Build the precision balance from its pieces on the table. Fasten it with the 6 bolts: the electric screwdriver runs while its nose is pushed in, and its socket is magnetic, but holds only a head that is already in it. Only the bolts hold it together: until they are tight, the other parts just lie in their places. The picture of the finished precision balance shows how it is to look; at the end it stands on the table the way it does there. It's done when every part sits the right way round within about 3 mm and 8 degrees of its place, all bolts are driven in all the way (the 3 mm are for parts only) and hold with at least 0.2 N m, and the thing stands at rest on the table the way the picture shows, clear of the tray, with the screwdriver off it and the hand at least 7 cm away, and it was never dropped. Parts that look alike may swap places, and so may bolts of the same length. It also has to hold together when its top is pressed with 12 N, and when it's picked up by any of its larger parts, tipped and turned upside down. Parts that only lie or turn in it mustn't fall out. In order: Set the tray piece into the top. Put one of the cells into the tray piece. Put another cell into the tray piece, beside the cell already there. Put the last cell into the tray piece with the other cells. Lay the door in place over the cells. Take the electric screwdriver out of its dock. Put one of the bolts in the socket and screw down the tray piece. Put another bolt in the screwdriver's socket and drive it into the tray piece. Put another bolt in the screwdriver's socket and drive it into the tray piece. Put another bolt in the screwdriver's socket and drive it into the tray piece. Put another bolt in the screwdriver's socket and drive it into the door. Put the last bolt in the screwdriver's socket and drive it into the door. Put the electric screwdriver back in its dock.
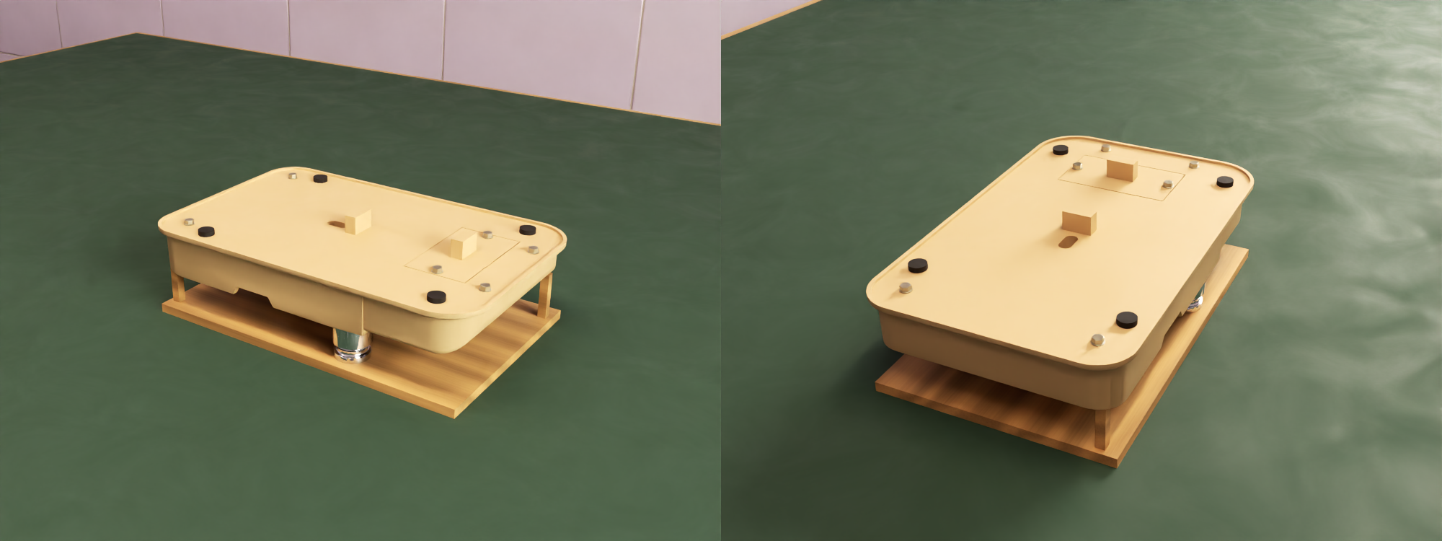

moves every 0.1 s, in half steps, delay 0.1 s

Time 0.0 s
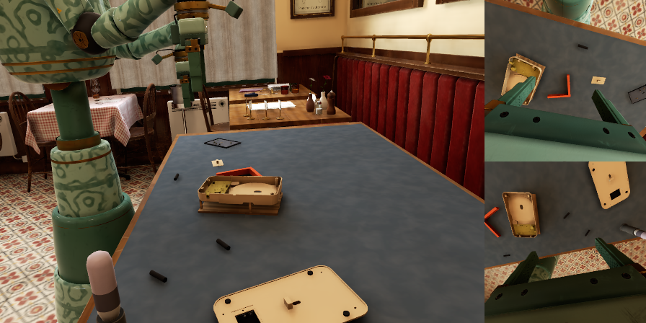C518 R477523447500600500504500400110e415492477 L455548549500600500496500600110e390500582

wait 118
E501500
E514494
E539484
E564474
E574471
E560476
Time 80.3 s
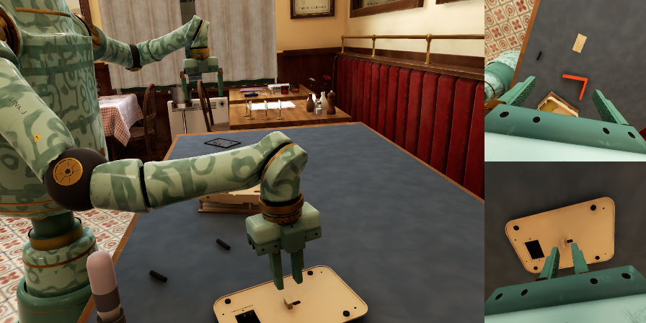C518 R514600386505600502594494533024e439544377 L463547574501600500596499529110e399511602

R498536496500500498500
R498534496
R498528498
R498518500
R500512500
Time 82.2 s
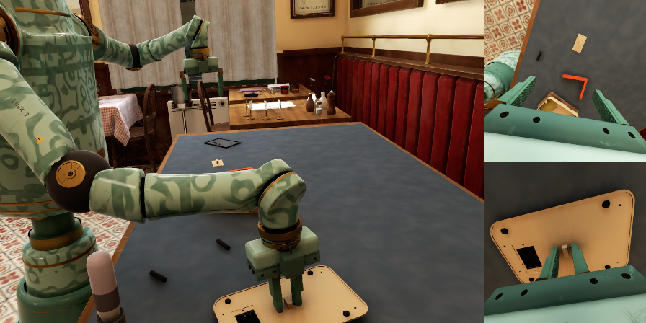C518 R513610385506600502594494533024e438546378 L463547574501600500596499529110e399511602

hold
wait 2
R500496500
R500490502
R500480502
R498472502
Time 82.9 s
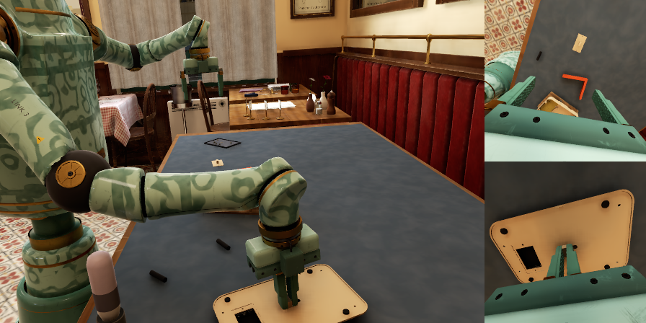C518 R513609385506600502594494533007e438546378 L463547574500600500596499529110e399511602

R498470500
R498472500
R500480500
hold
hold
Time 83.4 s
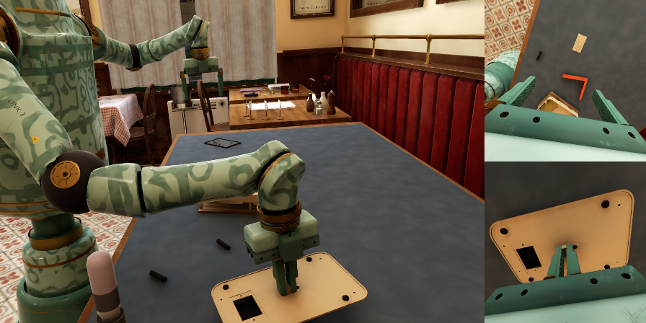C518 R513603385506600502594494533007e438545377 L463547574500600500596499529110e399511602

hold
hold
hold
hold
hold
R498498498
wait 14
R496490500500504500500
R490474500500508500500
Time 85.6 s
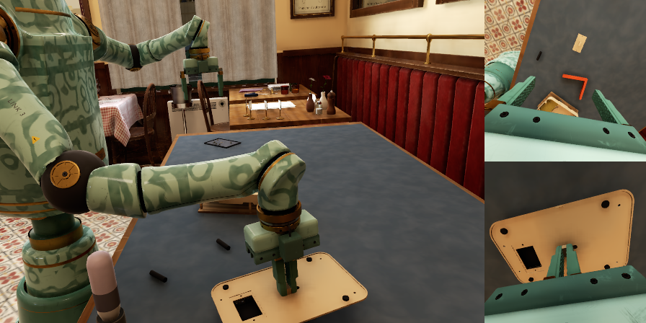C518 R513603385506600502594494533007e438545377 L463547574500600500596499529110e399511602

R482456499500512502500
R472444499500516502500e484504487
R462432500502520504500
R452422500502522504500
R444418498500524504500
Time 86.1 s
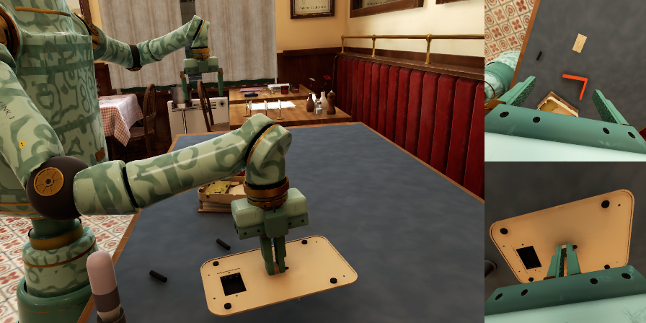C518 R507590385506600502598494520007e433546373 L463547574500600500596499529110e399511602

R440420494500524506500e479468435
R440420492500524506500e483440415
R442420494502524506500
R444424496502524506500
R448432498502522506500
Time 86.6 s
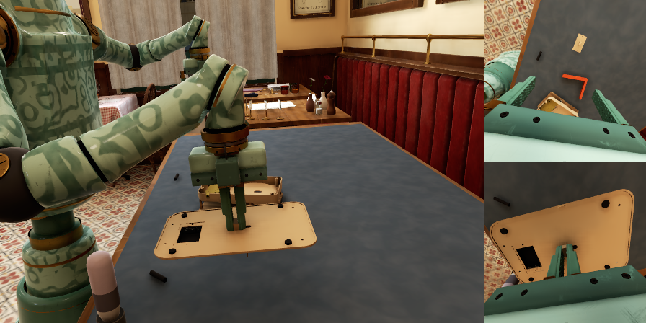C518 R492569384504600500600496498007e427536355 L463547574500600500596499529110e399511602

R452446498502520504500
R458458500500518504500
R470472501500512504500
R486486499
hold
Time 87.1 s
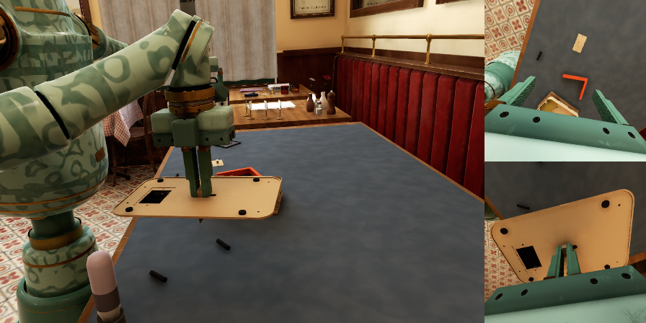C518 R481556383501600499598499481007e424522344 L463547574501600500596499529110e399511602

R498498500
hold
hold
B500504500
B500513500
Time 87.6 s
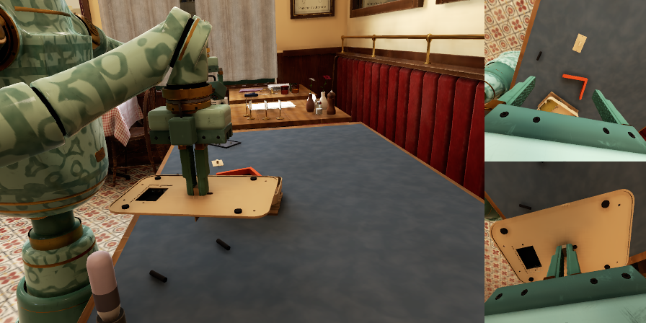C518 R480555383500600500598500481007e424521343 L463547574501600501596499529110e399511602

B500525501
B500536501
B500543501
B500546501
B500547501
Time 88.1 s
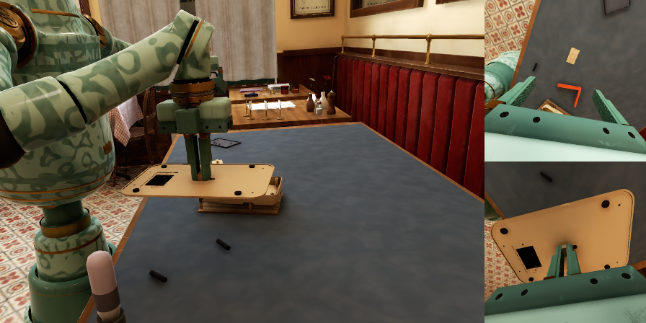C518 R480555399500600500598500481007e423521358 L463547590501600501595499530110e398511617

B500545501
B500538501
B500530501
B500519501
hold
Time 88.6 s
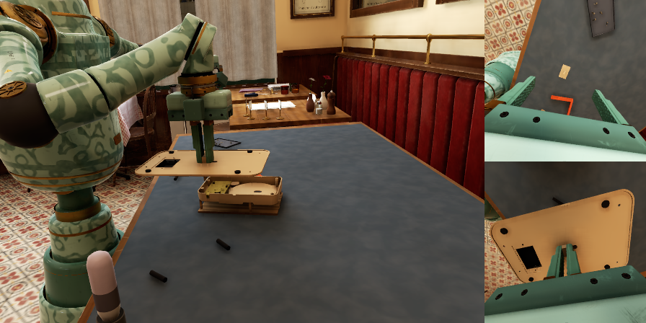C518 R479555422500600499598500481007e423521380 L461547613501600500595499530110e397511639

hold
hold
hold
R500498502500502500500
hold
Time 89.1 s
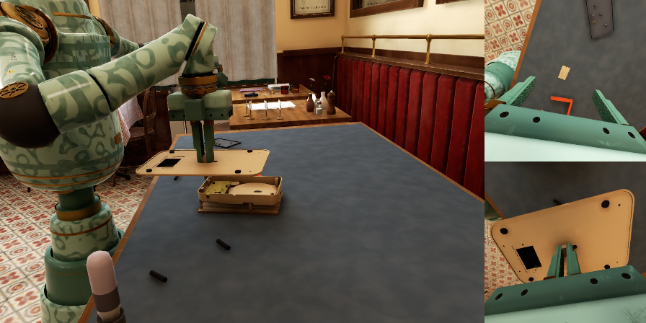C518 R479555423500600500598500481007e423521382 L461547614500600500595499530110e396511641

hold
hold
hold
hold
hold
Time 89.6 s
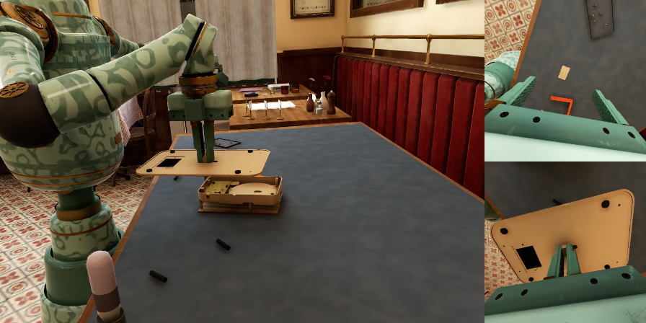C518 R480555423500600500598500480007e423521382 L461547614500600500595499530110e396511641

hold
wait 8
R500498502
R501496516
R504496536
R507502554
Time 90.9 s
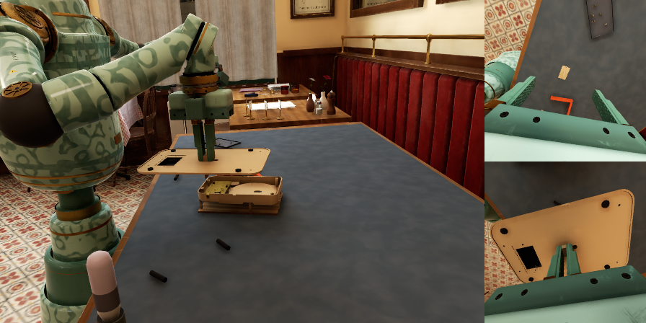C518 R480555425500600500598500480007e424521383 L461547613501600501595499530110e396511641

R511508569
R514514579
R518520589e549528558
R517526597
R515532601
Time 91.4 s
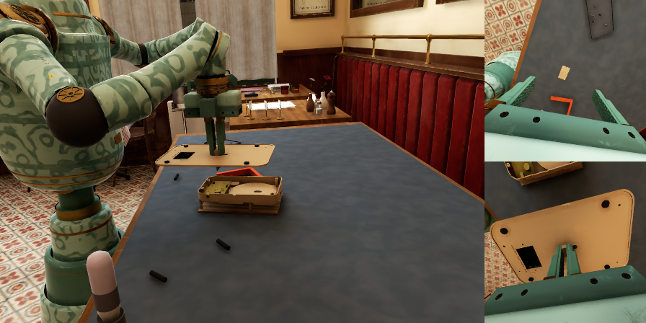C518 R484559446500600500598500480007e435525393 L461547613500600501595499530110e396511641

R516538595e539522566
R514544591
R514544591
R514544593
R514546591e512540585
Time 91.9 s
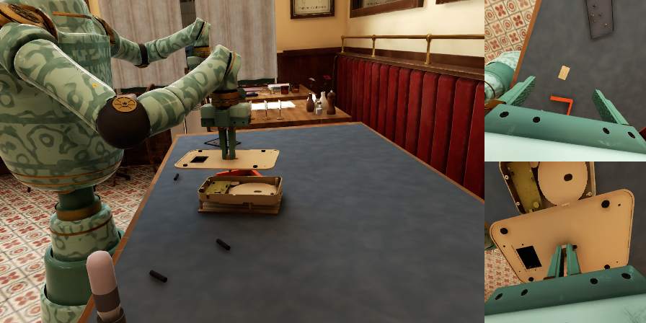C518 R488571471500600499598500480007e446532413 L461547613500600501595499530110e396511641

R512550591
R510550585
R510550581
R509548570
R507544558
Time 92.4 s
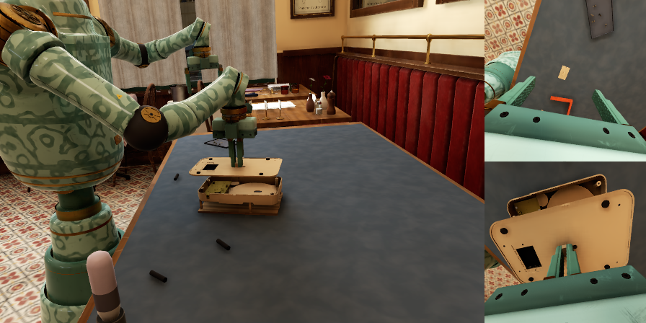C518 R492584495499600499598500480007e448540436 L461547614500600501595499530110e396511641

R506536544
R504528532
R503516518
R502506504
hold
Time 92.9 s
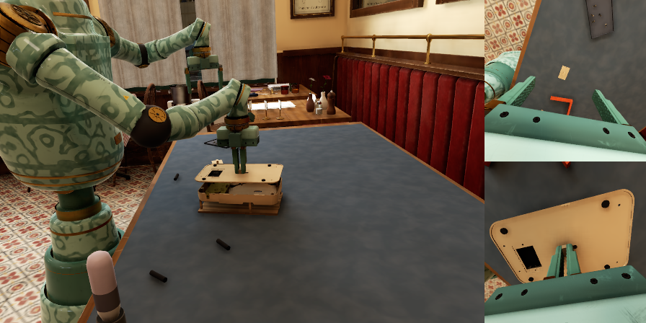C518 R493592505500600500598500481007e448542448 L461547614500600500595499530110e396511641

hold
hold
hold
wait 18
R498502498
R498504498
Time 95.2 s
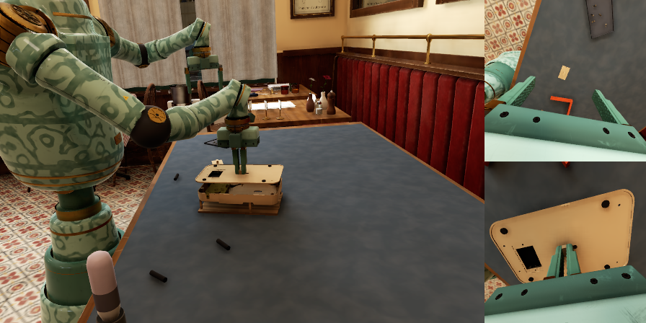C518 R493592504500600500598500480007e447542448 L461547614500600500595499530110e396511641

R498508498
R498510498500500498500
R498510498
R500510496
R500508498
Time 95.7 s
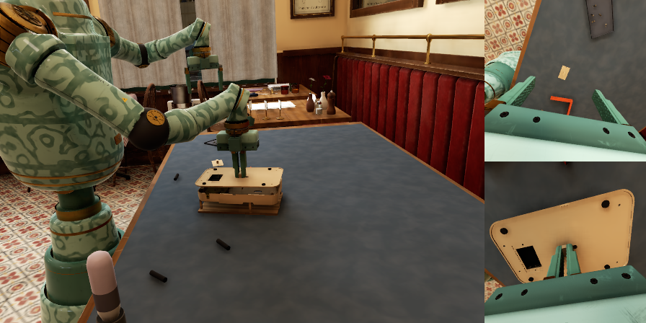C518 R493595504501600500598499480007e447543447 L461547614500600500595499530110e396511641

R500508500
R498508502
R498508502
R498508502
R500508500
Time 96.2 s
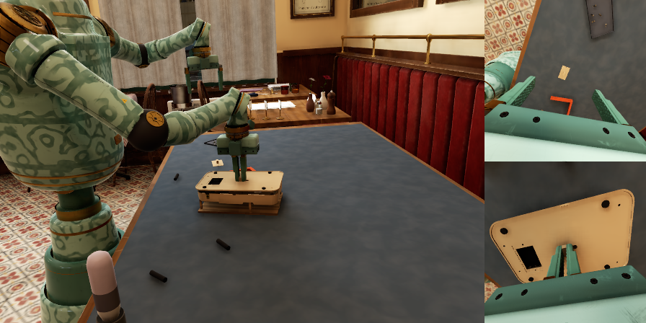C518 R493598504501600500598499480007e446544448 L461547614500600500595499530110e396511641

R500508500
R500506500
R498504500
R500498500
hold
hold
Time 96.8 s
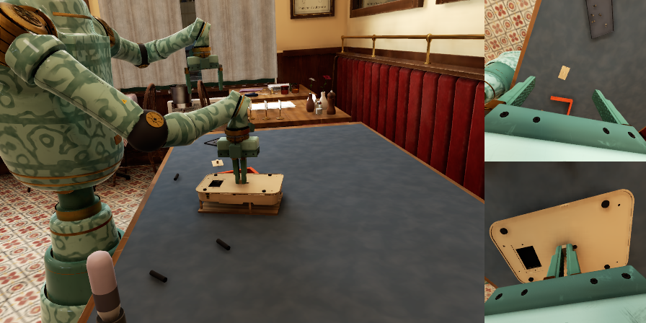C518 R493599504501600500598499481007e446544448 L461547614500600500595499530110e396511641

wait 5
R498500500
R498502500
R498504498
hold
R500502496
R502502498
R504500500
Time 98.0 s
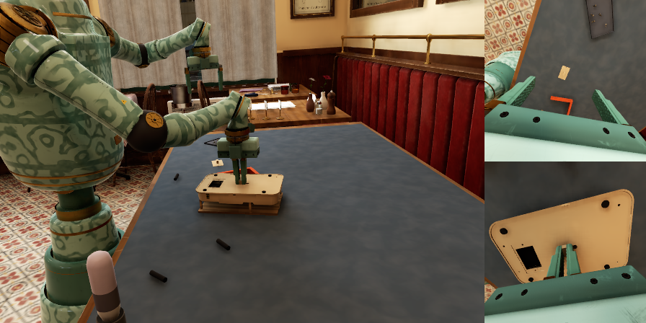C518 R493600503501600500598499480007e445545448 L461547614500600500595499530110e396511641

R504498502
R502500504
R500502504
R498502506
R496502506
R494500504
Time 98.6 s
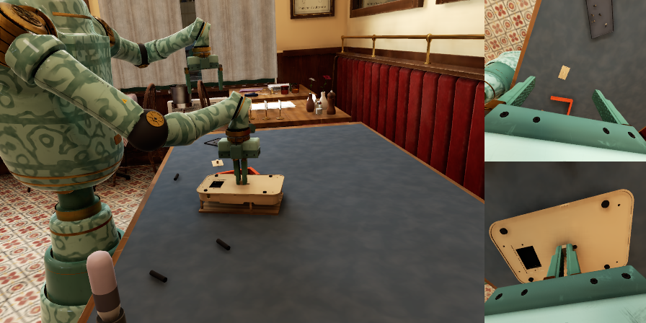C518 R493600504501600500598499481007e446544449 L461547613501600501595499530110e396511641

R492500500
R494502498
R498502496
R500502494
R502502494
R502502498
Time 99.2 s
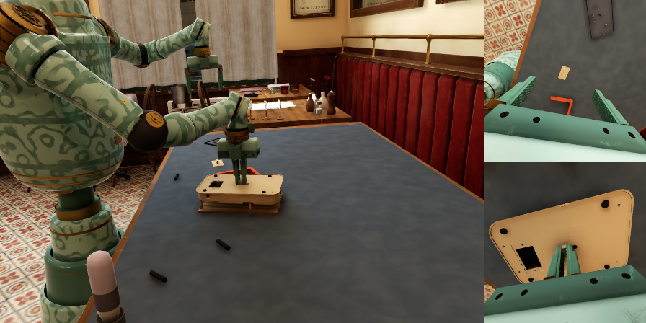C518 R493600504501600500598499481007e445545448 L461547614501600500595499530110e396511641

hold
R502502500
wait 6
R500500498
hold
R500500498500500500517
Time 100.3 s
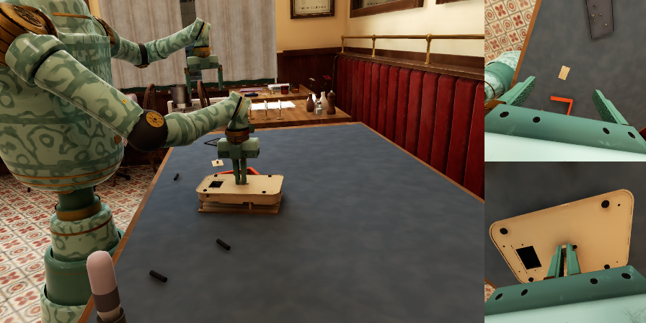C518 R493600504501600500598499481007e445544449 L461547614500600500595499530110e396511641

hold
hold
hold
R498498500
R498492500
R500484500
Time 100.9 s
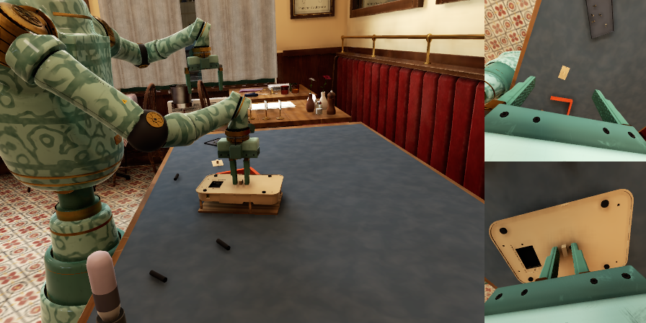C518 R493600504501600500598499481024e446544449 L461547614500600500595499530110e396511641

R500476500
R500472500
R500474502
R502480502
R500490500
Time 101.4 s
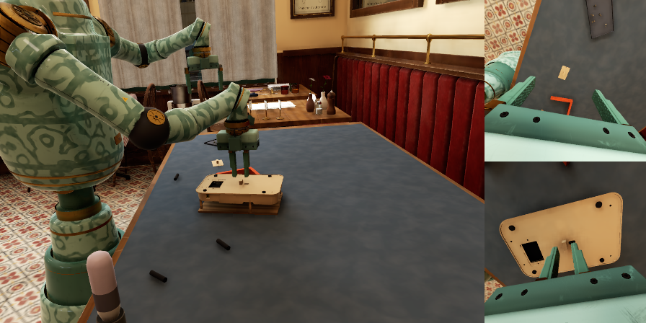C518 R493594504501600500598499481024e447543448 L461547614501600500595499530110e396511641

hold
hold
hold
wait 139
R500496496500504500500
R499490482500512500500
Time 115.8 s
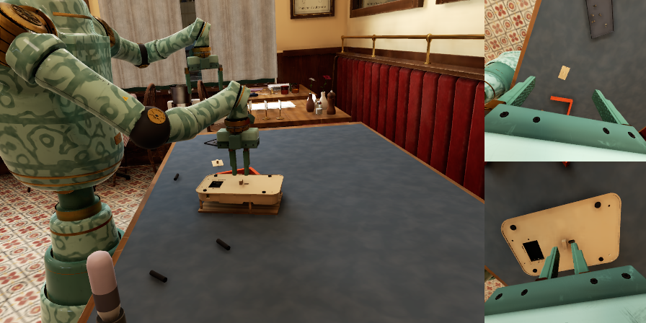C518 R493593504501600500598499480024e447543448 L461547614500600500595499530110e396511641

R498484464500520500510
R497482444500526500500
R495482428500530500510
R496488414500534500500
R499496402500538502509
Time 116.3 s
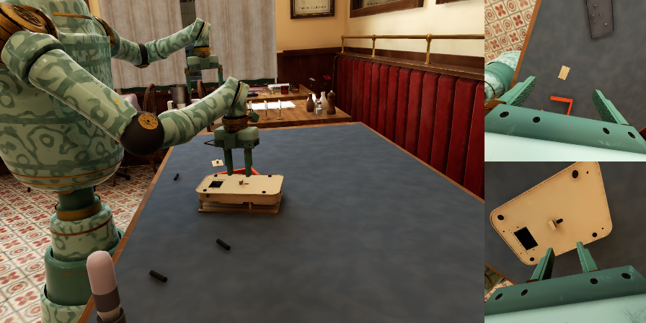C518 R493589490501600500591499459043e446543437 L461547614500600500595499530110e396511641

R497504396500536502500e473504425
R497510394500534502508
R497516396500534502500
R497522400500534502500
R498526412500530500500
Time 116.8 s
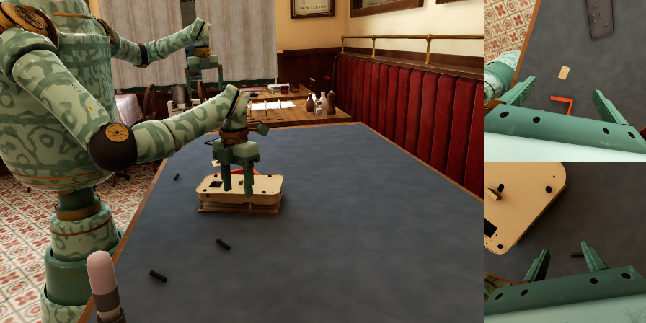C518 R492591462500600500572500431060e439544416 L461547614501600500595499530110e396511641

R499528428500524500500
R498526450500518500500
R500522466498512500500
R499514482
hold
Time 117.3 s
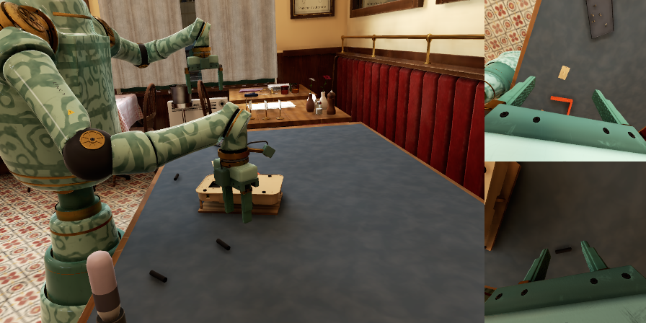C518 R492598448500600500559500419060e432544407 L461547614501600500595499530110e396511641

hold
hold
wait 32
R496504500
R488514497
R478524495e478516495
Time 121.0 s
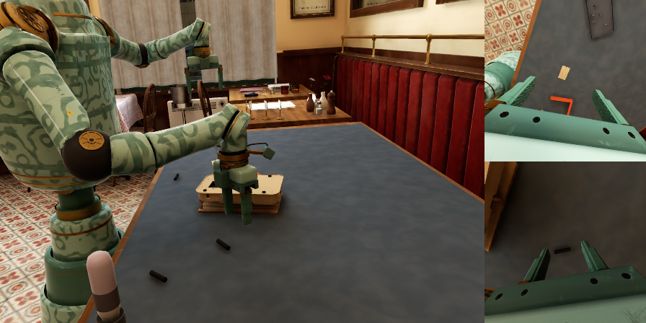C518 R491599447500600499559500419060e431544407 L461547614500600500595499530110e396511641

R470532495502502500500
R466538496
R468540497
R474536497
R486530497
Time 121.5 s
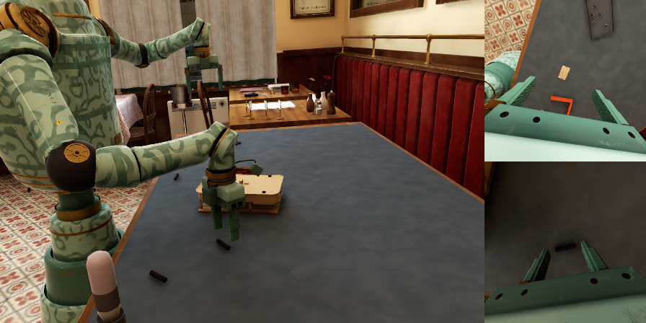C518 R484609446500600500558500419060e424548405 L461547614501600500595499530110e396511641

R492524498
R496516498
R498510498
hold
hold
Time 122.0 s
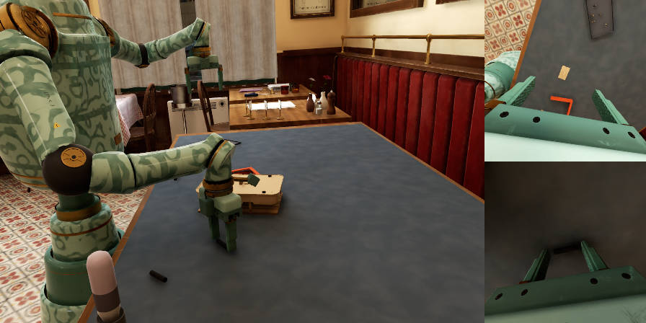C518 R482614445500600500558500419060e422550405 L461547614501600500595499530110e396511641

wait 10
R498500500500500500460
R498500500500500500460
R500500500500500500460
R500500500500500500490
R500496502500500500490
R500492502500500500490
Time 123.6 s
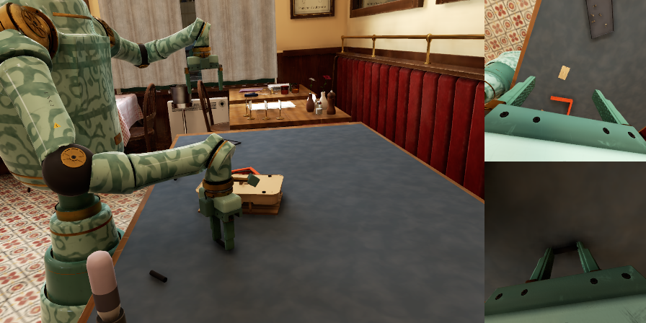C518 R482614445500600500558500419045e422550405 L461547614501600500595499530110e396511641

R500484500
R498476498
R498472498
R498474498
R498480500
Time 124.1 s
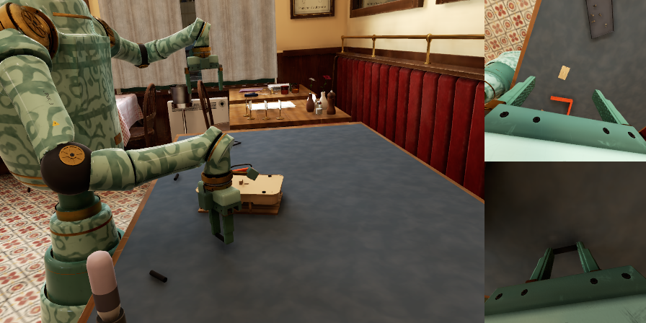C518 R482609445500600500558500419045e422549404 L461547614501600500595499530110e396511641

hold
R500496500
hold
hold
R498500500
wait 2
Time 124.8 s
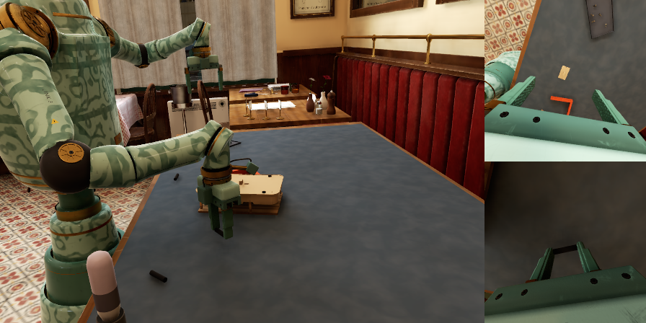C518 R482607445500600500558500419045e423548403 L461547614500600500595499530110e396511641

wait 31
R498492506500490500500
R497482512500476500500
R497476518500464500500
R499476524500456500500
R498476536500446500500
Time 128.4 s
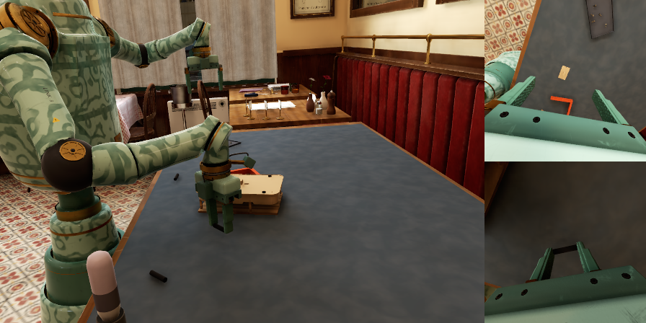C518 R481604447500600500570500429045e424547403 L461547614500600500595499530110e396511641

R494476546500438500500
R491474554500434500500e519502525
R491476556500434500500
R491478562500434500500
R489480566500434500500
